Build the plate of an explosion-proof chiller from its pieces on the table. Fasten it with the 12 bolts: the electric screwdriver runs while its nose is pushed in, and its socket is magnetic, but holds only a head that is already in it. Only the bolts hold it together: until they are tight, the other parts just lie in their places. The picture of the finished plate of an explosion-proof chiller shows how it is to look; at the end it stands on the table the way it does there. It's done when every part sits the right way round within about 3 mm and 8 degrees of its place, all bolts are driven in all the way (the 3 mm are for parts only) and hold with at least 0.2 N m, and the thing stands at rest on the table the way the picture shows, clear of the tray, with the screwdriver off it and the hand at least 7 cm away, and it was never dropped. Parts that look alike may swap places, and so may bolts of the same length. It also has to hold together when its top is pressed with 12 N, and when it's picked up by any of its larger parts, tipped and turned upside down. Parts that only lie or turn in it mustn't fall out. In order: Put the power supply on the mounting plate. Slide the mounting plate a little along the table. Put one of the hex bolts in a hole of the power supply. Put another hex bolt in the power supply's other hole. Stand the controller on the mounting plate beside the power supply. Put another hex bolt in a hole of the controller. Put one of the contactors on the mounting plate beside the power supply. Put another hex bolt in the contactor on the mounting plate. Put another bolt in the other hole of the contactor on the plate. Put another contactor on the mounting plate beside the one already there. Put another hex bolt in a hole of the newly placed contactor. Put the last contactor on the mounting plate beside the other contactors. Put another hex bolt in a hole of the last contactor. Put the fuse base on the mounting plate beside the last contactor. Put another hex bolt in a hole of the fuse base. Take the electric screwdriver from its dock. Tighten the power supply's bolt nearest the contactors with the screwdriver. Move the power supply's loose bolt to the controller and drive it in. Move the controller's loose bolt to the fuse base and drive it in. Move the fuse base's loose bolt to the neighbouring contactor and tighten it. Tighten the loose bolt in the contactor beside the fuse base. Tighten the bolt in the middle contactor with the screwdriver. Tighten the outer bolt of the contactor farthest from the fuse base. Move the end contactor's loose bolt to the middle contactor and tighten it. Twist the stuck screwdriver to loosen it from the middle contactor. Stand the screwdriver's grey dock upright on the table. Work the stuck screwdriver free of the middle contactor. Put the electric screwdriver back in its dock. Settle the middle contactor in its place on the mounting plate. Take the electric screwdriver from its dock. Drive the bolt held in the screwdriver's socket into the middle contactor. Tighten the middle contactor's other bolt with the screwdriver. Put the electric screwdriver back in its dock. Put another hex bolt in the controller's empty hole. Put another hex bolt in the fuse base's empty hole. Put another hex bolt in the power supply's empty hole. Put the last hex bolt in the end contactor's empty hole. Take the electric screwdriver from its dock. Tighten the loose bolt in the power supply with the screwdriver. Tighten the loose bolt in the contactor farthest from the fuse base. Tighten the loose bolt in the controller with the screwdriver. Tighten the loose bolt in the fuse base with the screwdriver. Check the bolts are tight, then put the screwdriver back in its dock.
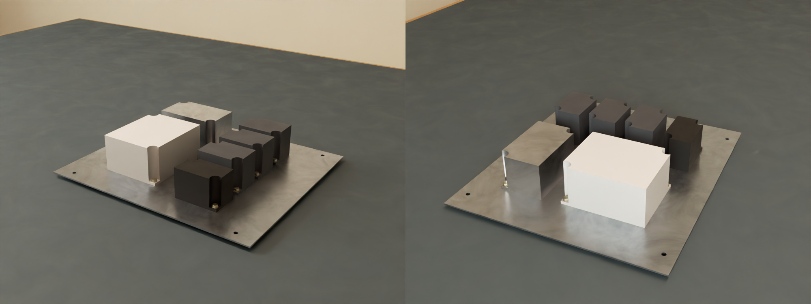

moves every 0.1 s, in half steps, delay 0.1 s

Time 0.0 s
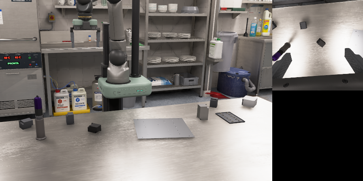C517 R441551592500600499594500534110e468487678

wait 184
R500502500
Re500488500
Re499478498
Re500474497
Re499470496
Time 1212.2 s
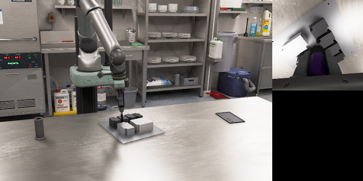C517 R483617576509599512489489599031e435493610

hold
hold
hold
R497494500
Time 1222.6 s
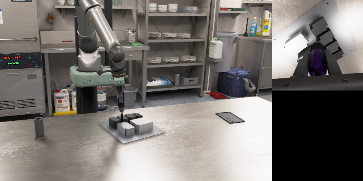C517 R484613575509599512489489599030e434491611

R497496500
hold
hold
R498494501
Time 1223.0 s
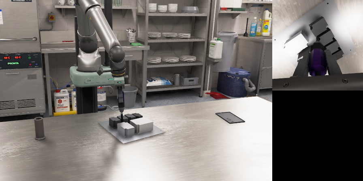C517 R484613575509599511489490599030e434491612

R500494500
hold
hold
hold
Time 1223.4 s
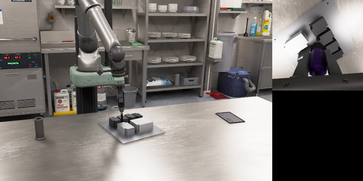C517 R484613575510599512489489599031e434491612

hold
hold
hold
hold
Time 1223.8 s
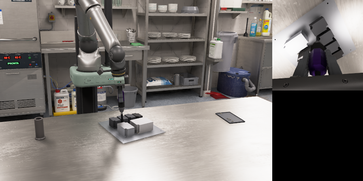C517 R484613575509599511489490599030e434491612

hold
hold
hold
R497494500
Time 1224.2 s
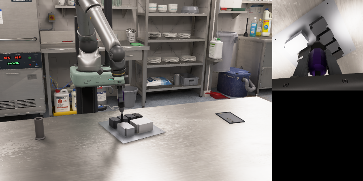C517 R484613575509599511489490599031e434490612

hold
hold
hold
hold
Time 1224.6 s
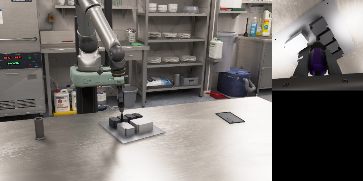C517 R484612575509599511489490599030e434490612

R497494500
hold
hold
hold
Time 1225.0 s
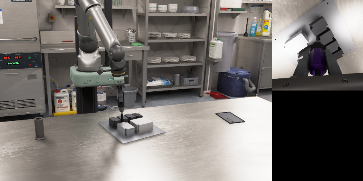C517 R483612575509599511489490599030e434490612

hold
hold
hold
hold
